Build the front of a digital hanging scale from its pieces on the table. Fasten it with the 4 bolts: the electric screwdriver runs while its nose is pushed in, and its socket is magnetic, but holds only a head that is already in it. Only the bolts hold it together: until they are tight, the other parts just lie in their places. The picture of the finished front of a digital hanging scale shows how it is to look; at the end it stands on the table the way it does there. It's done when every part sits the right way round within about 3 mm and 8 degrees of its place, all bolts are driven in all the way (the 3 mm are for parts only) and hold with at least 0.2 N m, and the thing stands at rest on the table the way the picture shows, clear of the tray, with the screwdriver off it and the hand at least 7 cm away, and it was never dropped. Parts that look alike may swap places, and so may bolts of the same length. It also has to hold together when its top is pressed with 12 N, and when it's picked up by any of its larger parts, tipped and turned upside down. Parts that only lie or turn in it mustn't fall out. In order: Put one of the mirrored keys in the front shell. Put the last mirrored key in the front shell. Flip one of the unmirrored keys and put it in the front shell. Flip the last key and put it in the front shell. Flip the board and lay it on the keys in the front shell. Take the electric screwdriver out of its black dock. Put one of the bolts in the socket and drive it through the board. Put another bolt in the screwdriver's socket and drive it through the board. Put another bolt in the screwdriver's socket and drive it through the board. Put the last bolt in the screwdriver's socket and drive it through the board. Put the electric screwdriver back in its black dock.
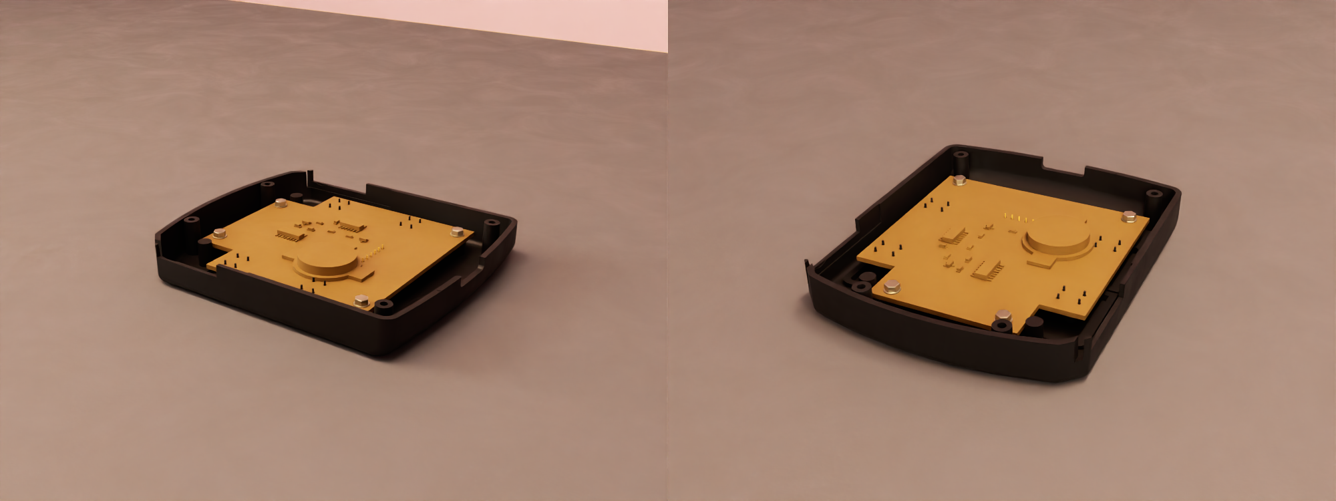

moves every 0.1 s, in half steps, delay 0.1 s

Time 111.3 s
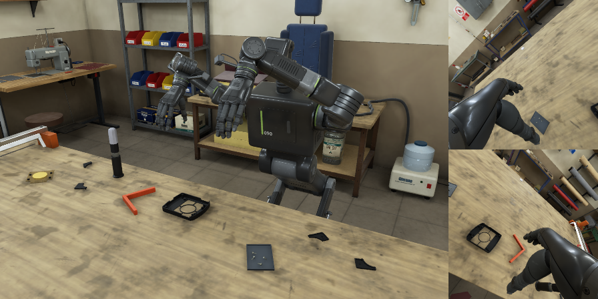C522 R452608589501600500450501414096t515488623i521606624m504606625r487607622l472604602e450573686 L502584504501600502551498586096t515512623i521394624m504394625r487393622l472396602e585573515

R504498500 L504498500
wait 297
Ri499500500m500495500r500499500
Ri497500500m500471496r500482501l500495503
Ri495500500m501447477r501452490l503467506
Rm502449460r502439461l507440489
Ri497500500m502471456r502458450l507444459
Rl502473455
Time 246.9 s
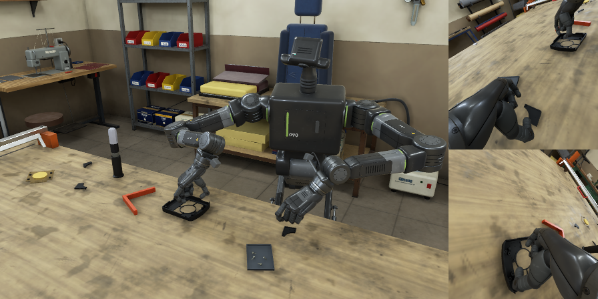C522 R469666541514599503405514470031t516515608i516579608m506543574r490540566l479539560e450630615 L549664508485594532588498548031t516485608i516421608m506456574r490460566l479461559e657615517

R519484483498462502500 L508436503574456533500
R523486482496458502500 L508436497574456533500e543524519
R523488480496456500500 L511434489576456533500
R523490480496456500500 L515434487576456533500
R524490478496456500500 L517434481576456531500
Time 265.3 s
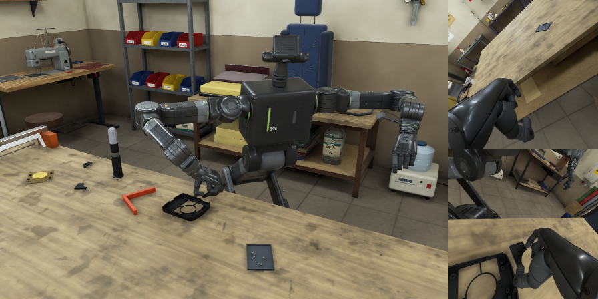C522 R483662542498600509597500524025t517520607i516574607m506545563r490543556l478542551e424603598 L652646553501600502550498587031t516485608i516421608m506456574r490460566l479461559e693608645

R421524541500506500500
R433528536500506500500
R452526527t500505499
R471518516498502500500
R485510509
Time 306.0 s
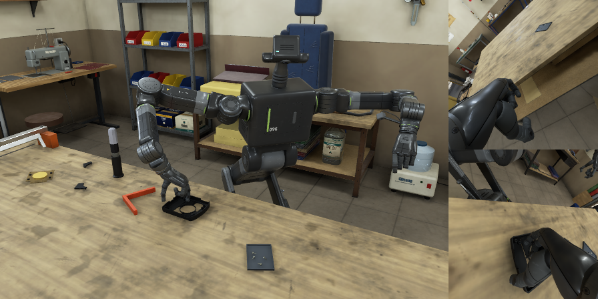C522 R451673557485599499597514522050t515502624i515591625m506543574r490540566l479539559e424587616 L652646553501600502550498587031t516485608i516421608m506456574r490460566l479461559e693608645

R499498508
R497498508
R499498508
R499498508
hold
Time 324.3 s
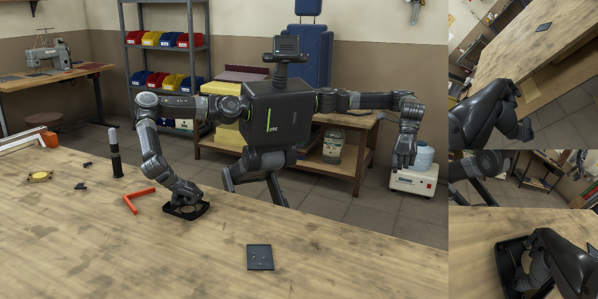C522 R462678553496599515598500522030t516516607i516579608m506543574r490540566l479539560e423598605 L652646553501600502550498587031t516485608i516421608m506456574r490460566l479461559e693608645

Ri500495500
Rt499500500i500499499
Rt499503500i500497499m500500498r500500498l500500498
Ri501496499m500500497r500500497
Rt501504499m500500497r500500497l501500497
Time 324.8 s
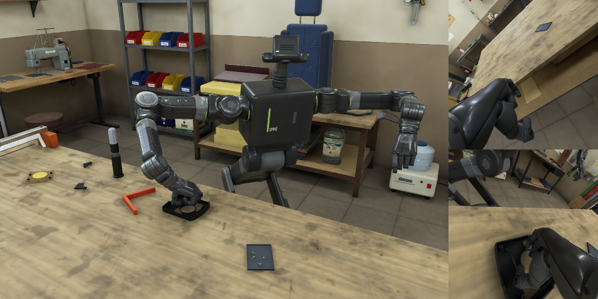C522 R462678553496599515598500522024t516519606i516574607m506543574r490540566l479539560e423598605 L652646553501600502550498587031t516485608i516421608m506456574r490460566l479461559e693608645

Rt501504499i500496499m500500497r500500497
Rt501504499m500500497r500500497l501501497
Ri500498500m500500497r500500497
Rt500498501i499503501m500500505r500500505l499500503
Rt500496501l499500504
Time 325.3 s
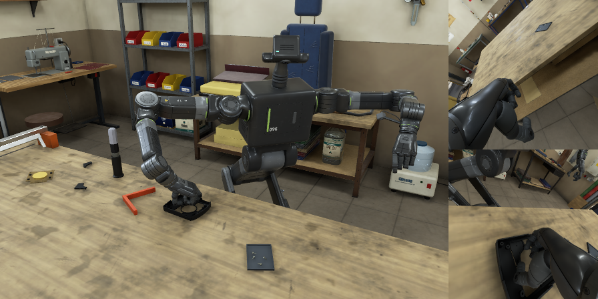C522 R462678553496599515598500522016t517525606i517568606m506543569r490540560l480540555e423598605 L652646553501600502550498587031t516485608i516421608m506456574r490460566l479461559e693608645

Rr500501504
Rt500499500r500500501l500500502
Ri500501500
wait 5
Rt500497500i500502500
hold
hold
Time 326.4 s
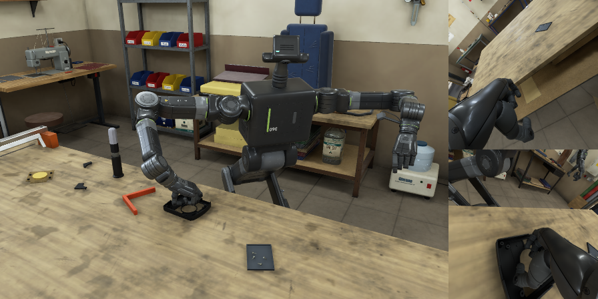C522 R462678553496599515598500522022t517521606i517573607m506543574r490540566l479539560e423598605 L652646553501600502550498587031t516485608i516421608m506456574r490460566l479461559e693608645

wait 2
R500494500
R500488500
R500480500
R500476502t499497500i499504500
R500476502t499496501i499505501
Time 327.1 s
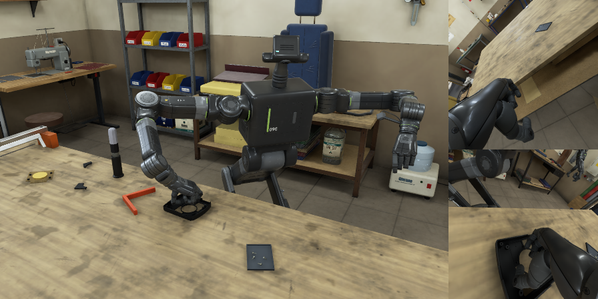C522 R461677553496599515598500522025t517519606i517574607m506543574r490540566l479539560e423598605 L652646553501600502550498587031t516485608i516421608m506456574r490460566l479461559e693608645

R502480504
R502482502
R502484502
R500484502
R500486502
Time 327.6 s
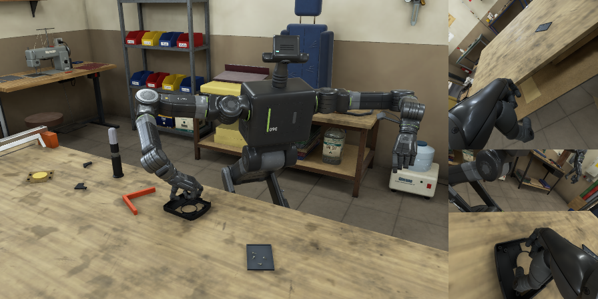C522 R462672553496599515598500521031t516515607i516579608m506543574r490540566l479539560e423596607 L652646553501600502550498587031t516485608i516421608m506456574r490460566l479461559e693608645

R500488500
R502490500
hold
hold
hold
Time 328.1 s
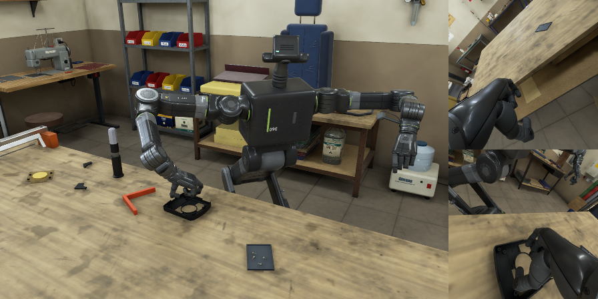C522 R462670554496599515598500522031t516515607i516579608m506543574r490540566l479539560e423595608 L652646553501600502550498587031t516485608i516421608m506456574r490460566l479461559e693608645

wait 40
R502498498
R508500495
R519500489
R531498482
R544496475
R554498468
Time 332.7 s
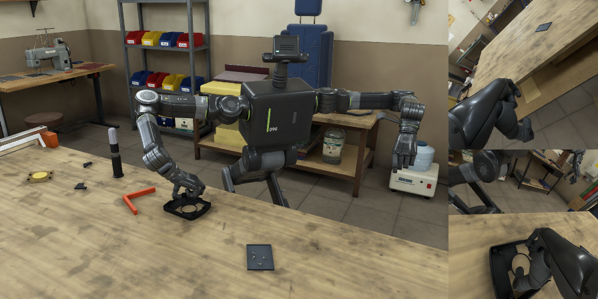C522 R465670552496599515598500522031t516515607i516579608m506543574r490540566l479539560e423597606 L652646553501600502550498587031t516485608i516421608m506456574r490460566l479461559e693608645

R558500466
R554500466
R546498471
R531500480
R521498487
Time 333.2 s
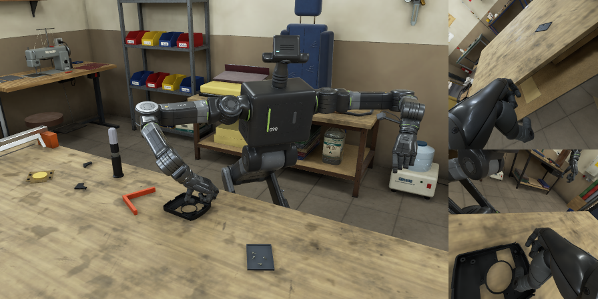C522 R477670544496599515598501522031t516515607i516579608m506543574r490540566l479539560e424606597 L652646553501600502550498587031t516485608i516421608m506456574r490460566l479461559e693608645

hold
hold
hold
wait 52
R498500504
R493500510
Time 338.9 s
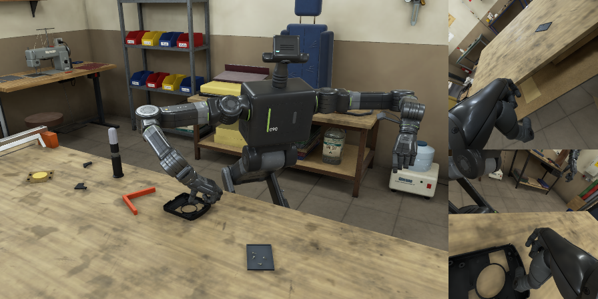C522 R480670542496599515598501521031t516515607i516579608m506543574r490540566l479539560e425608595 L652646553501600502550498587031t516485608i516421608m506456574r490460566l479461559e693608645

R483504517500502500500
R468504526
R458508533500504500500
R453512537500504500500
R453516539500504500500
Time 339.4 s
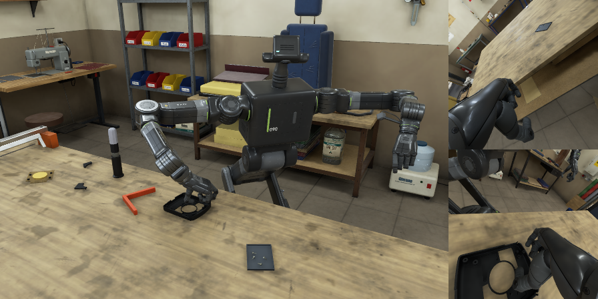C522 R474671546497599515598500520031t516515607i516579608m506543574r490540566l479539560e424604599 L652646553501600502550498587031t516485608i516421608m506456574r490460566l479461559e693608645

R455514537500504500500
R460512531
R468512524
R479514517500502502500
R491516509
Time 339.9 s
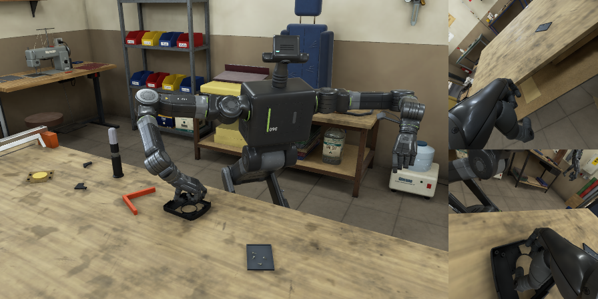C522 R464675554497599515598500518031t516515607i516579608m506543574r490540566l479539560e423596606 L652646553501600502550498587031t516485608i516421608m506456574r490460566l479461559e693608645

R498512504
R502508500
hold
R502500500
hold
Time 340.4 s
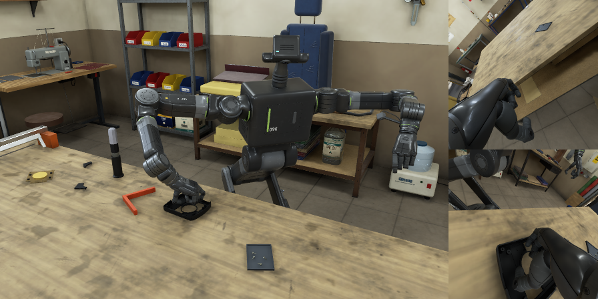C522 R463678555497599515599501517031t516515607i516579608m506543574r490540566l479539560e423596606 L652646553501600502550498587031t516485608i516421608m506456574r490460566l479461559e693608645

Rt500504499i500496499
Rt501505499i501495499
hold
Rt500501500i500499500
Rt500502499i500498499m500500498r500500499l500500499
Rt500504499i501497499m500500497r500500497l500500497
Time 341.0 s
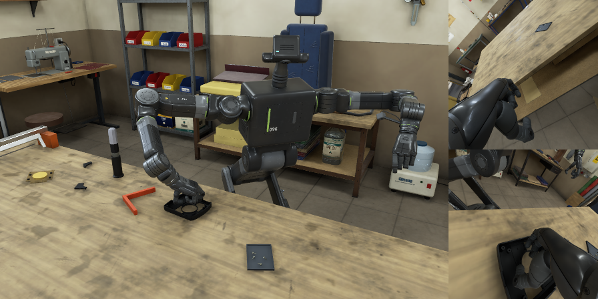C522 R463678555496599515599501517025t517519606i516574607m506543574r490540566l479539560e423596606 L652646553501600502550498587031t516485608i516421608m506456574r490460566l479461559e693608645

Rt500505499i501496499m500500497l501500497
Rm500500497r500500497
Rm500500497r500500497l501501498
Rm500500497r500500497l500500498
Rm500500497r500500497l500500498
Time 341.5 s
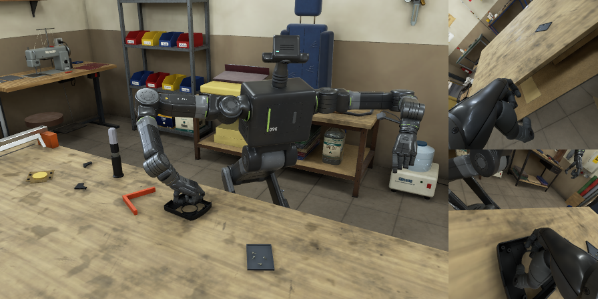C522 R463678555496599515599501517024t516520606i517574607m506544570r490540562l479540556e423596606 L652646553501600502550498587031t516485608i516421608m506456574r490460566l479461559e693608645

Ri500495499m500500497r500500497l500500498
Rm500500497l500500498
Rm500500497r500501498l500501498
Rl500501498
Rm500501498r500501499
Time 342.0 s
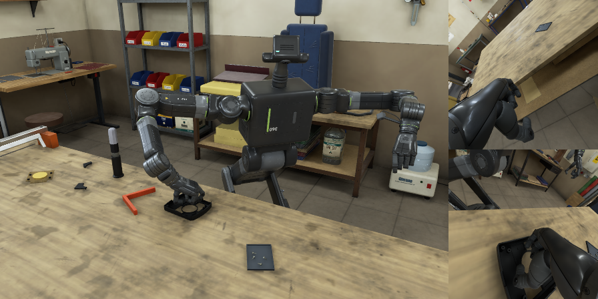C522 R463678555496599515599501517024t516520607i516574608m506544565r490540558l479540553e423596606 L652646553501600502550498587031t516485608i516421608m506456574r490460566l479461559e693608645

Rr500501499l500501499
Rm500501499
Rr499501499
Rr499501499
R500494500r499501499
R500486500
R502476500
R502466500r500501500
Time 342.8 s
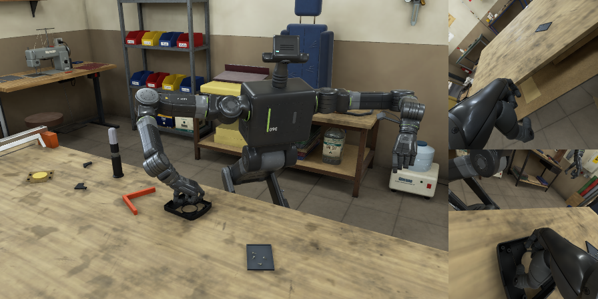C522 R463677555496599515599501517025t516520607i516574608m506545563r489542556l479542551e423595607 L652646553501600502550498587031t516485608i516421608m506456574r490460566l479461559e693608645

R502466502
R500474502
R500484502
hold
hold
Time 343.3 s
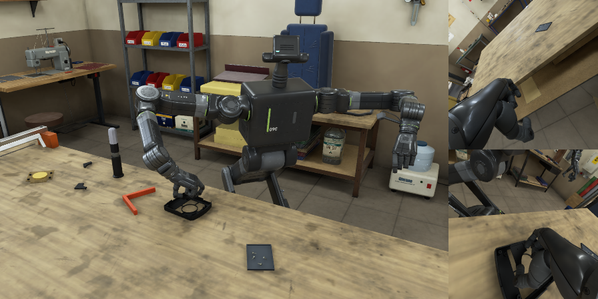C522 R463671555496599515599501517025t516520607i516574608m506545563r490543556l479542551e423593609 L652646553501600502550498587031t516485608i516421608m506456574r490460566l479461559e693608645

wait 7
R502498498498500500500
R502496498494502500500
R500494496492502499500
R498492496492502499500
R498494496492502499500
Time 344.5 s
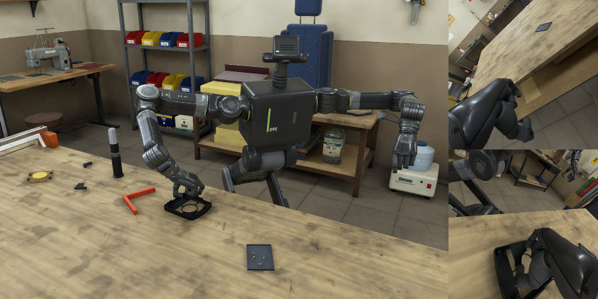C522 R463671555497599512599501516025t516520607i516574608m506545563r490543556l479542551e423592610 L652646553501600502550498587031t516485608i516421608m506456574r490460566l479461559e693608645

R498494498494502500500
R498496498496500500500
R500498500498500500500
hold
hold
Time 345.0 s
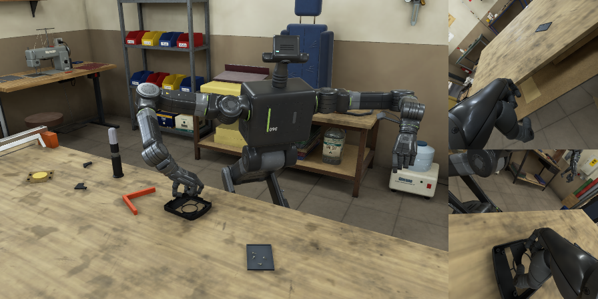C522 R463670554497600508599502515025t516520607i516574608m506545563r490543556l479542551e423591611 L652646553501600502550498587031t516485608i516421608m506456574r490460566l479461559e693608645

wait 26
Rt501506499i501494498
R500506502502498500500t502511497i502489496m500500501r500499501l500500501
R502516504504498498500t501515496i502486494
R502526504506498498500
R502528502506498498500m500500499r500501499l500500499
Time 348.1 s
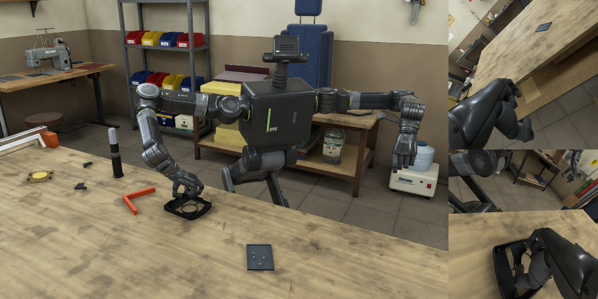C522 R463671554497600509599501516025t517520607i516574608m506545563r490542557l478542552e423592610 L652646553501600502550498587031t516485608i516421608m506456574r490460566l479461559e693608645

R502524500504498500500t501514496i502487495
R502516500t501509498i502491497
R502510500t500503499i500497499m500500501r500499501l500500501
Rt500499500i500501500
R500500502t500498500i500502500
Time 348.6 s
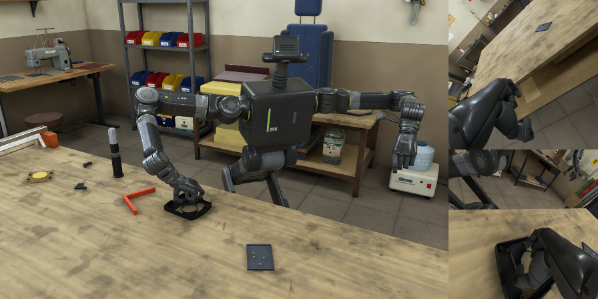C522 R463677554498599512599500517025t517520607i517574608m506545563r490543556l478542551e423595608 L652646553501600502550498587031t516485608i516421608m506456574r490460566l479461559e693608645

R498494502t500497500i500503500
R498486502i500502500m500499503r500500502l501499502
R498478502t499497500i499503500m500499506r500500504l501499503
R494474504498500502500t498492508i498507509m500500506r500499503l500500503
R488472505496500506500t499489514i499512517m500500506r500500502l500499504
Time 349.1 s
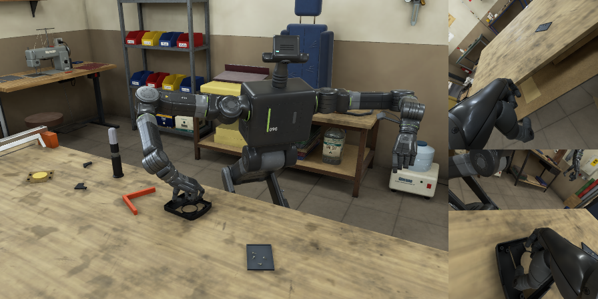C522 R463675555498599512599500517029t517517607i516577608m506544567r490542559l478541554e423594608 L652646553501600502550498587031t516485608i516421608m506456574r490460566l479461559e693608645

R479474509491500509500t499488515i500511515m500500505r500500502l500499504
R475478510489500511500t501494509r500500502l501499503
R471482512487500511500t502498504r500500502l501499502
R471484514489500511500t501499501r500500502
R473490512489500509500r500500502
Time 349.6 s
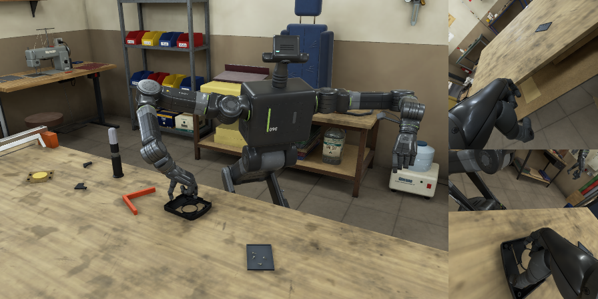C522 R458670556491599505598508517049t516503624i515591625m506544574r490542563l479539559e424588615 L652646553501600502550498587031t516485608i516421608m506456574r490460566l479461559e693608645

R479500509491500507500t498499500
R490512505r500499501
R498522502r500499501
R502522500
R500516500
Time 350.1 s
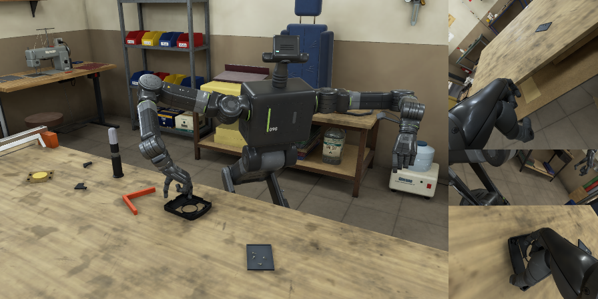C522 R454671558486599499598514516050t515502625i515591626m506544574r490541565l479539559e424585618 L652646553501600502550498587031t516485608i516421608m506456574r490460566l479461559e693608645

R500506500
hold
hold
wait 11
R502496502
R502496504
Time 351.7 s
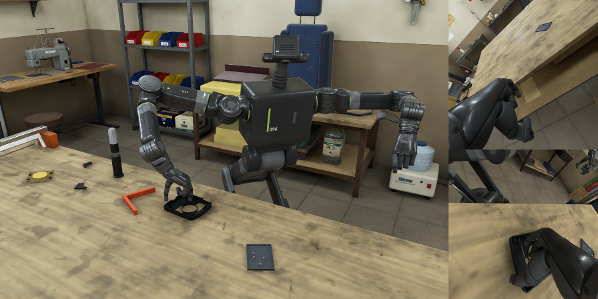C522 R454673558486599500598514516050t515502625i515591626m506544574r490541566l479539559e424585617 L652646553501600502550498587031t516485608i516421608m506456574r490460566l479461559e693608645

R500498506
R499498508
R499498508
R499498510
R499498510
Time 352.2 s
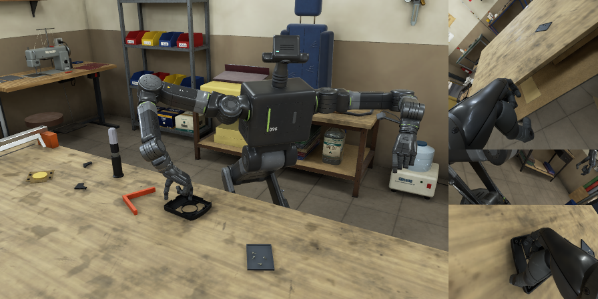C522 R453673560486599499598514516050t515502625i515591626m506544574r490541566l479539559e424584618 L652646553501600502550498587031t516485608i516421608m506456574r490460566l479461559e693608645

R501496510
R501496508
R500498506
R500498504
hold
